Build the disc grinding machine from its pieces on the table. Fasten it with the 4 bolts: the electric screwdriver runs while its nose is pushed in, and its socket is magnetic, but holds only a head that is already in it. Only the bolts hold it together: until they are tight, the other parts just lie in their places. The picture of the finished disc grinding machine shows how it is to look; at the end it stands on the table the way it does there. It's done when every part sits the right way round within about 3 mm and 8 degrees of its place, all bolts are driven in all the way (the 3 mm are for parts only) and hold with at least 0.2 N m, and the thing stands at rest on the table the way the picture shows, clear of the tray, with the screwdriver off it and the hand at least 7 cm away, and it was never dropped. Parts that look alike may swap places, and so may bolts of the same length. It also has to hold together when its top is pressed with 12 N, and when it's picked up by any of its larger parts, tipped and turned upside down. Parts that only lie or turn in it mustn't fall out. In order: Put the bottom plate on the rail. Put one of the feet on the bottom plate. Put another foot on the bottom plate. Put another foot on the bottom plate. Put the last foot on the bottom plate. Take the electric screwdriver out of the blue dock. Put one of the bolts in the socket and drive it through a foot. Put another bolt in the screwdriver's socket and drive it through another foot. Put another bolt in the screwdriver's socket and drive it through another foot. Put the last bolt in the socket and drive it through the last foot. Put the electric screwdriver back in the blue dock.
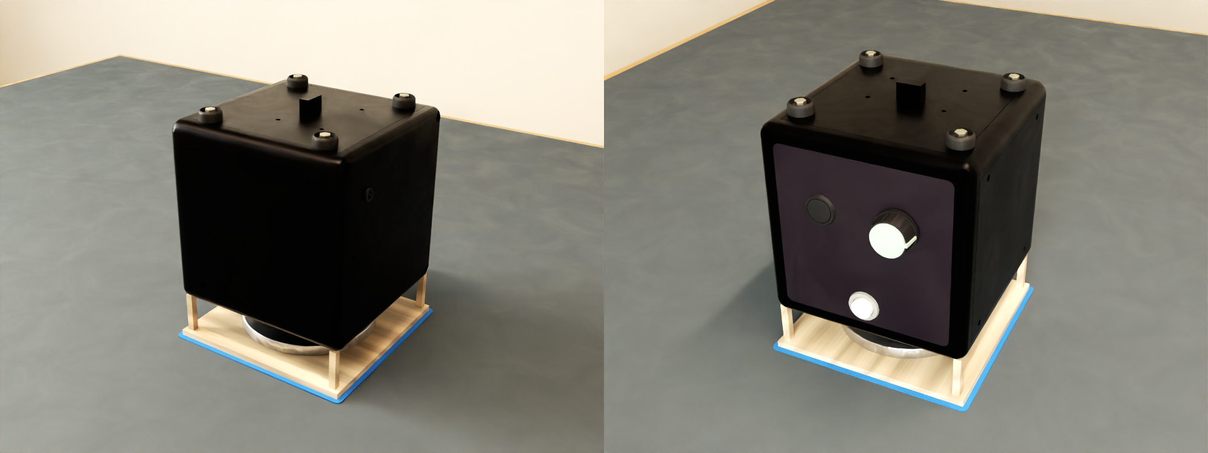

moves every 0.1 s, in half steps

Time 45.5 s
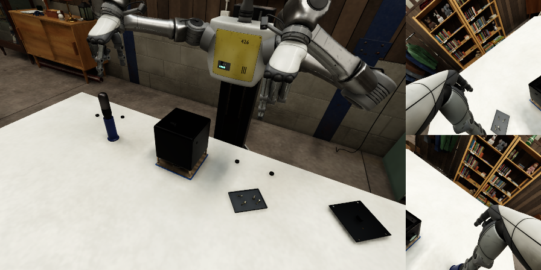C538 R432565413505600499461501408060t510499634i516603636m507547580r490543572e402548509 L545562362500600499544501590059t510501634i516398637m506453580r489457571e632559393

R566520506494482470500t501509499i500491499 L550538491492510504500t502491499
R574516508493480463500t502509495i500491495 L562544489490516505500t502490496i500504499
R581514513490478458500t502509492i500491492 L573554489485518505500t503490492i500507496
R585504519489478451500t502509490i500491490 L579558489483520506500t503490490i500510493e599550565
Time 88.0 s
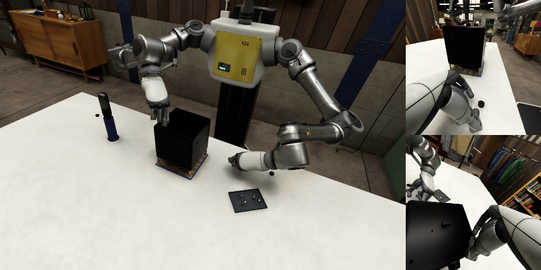C538 R474600389500600500534500406002t518538623i519565623m507548569r489546562e417579481 L548643391496582557600499508015t516471622i518427624m507453580r489456571e646607413

R499502504t499505498i501495498
R498504506t499504498
R498506506t499504498
R499506504t499505498
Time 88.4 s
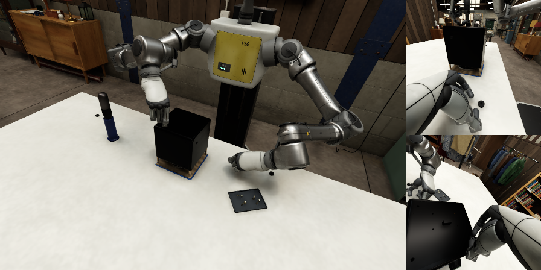C538 R473601390500600500534500406002t518538622i519565623m507548569r489546562e416580482 L548643391496582557600499508015t516471622i518427624m507453580r489456571e646607413

R499504502t499505498
Rt499503499i500498499
R501500503t500501500i500499500
Rt500499500i500501500
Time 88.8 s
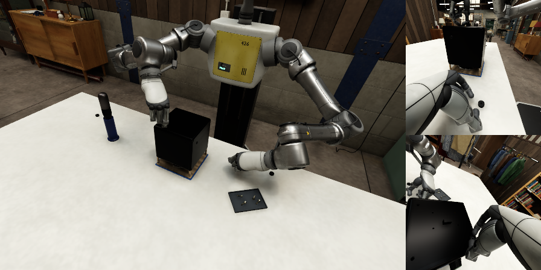C538 R473601390500600499534499406003t518538622i519565623m507548569r489546562e416580482 L548643391496582557600499508015t516471622i518427624m507453580r489456571e646607413

hold
Rt500499500i500502500
Rt500498500i500502500
Rt499495500i499505500
Rt499492500i499506500m500499505r500499504
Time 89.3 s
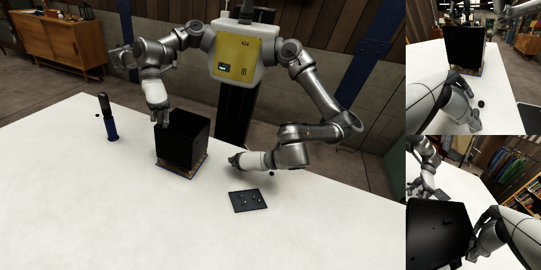C538 R473602390500600500534500406007t517535622i519568623m507548569r489546562e416581482 L548643391496582557600499508015t516471622i518427624m507453580r489456571e646608413

Rm500499507r500499506
Rm500499508r501499506
Rt500499500m500500506r501499505
hold
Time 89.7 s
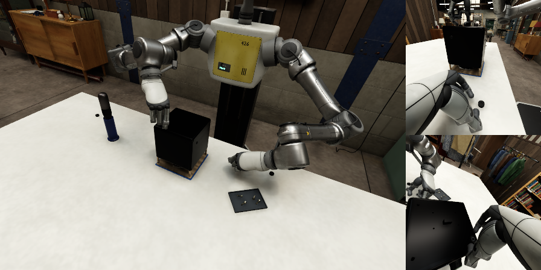C538 R473602390500600500534500406015t516529622i518573623m507547578r489544569e416581482 L548643391496582557600499508015t516471622i518427624m507453580r489456571e646607413

Rr500499502
hold
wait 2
R499494504
R499486504m500500501
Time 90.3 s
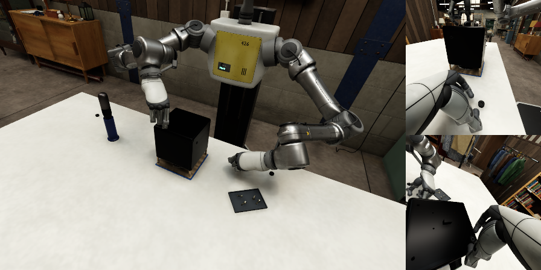C538 R473601390500600500534500406015t516529622i518573623m507547580r489543571e416580482 L548643391496582557600499508015t516471622i518427624m507453580r489456571e646607413

R497476501
R496466500
R495464502
R495466502
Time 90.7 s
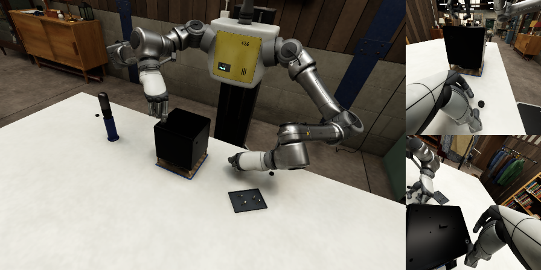C538 R473594390500600499534499406015t516529622i518573623m507547580r489543571e416577481 L548643391496582557600499508015t516471622i518427624m507453580r489456571e646607413

R497478501
R499490502
hold
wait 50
L499498504
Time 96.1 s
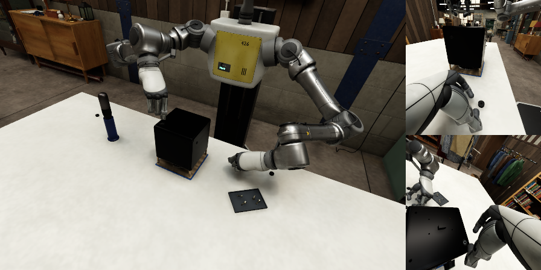C538 R472592390500600500534500406015t516529622i518573623m507547580r489543571e416575481 L548643391496582557600499508015t516471622i518427624m507453580r489456571e646607413

L498500510
L496502516
L493504523
L493506525
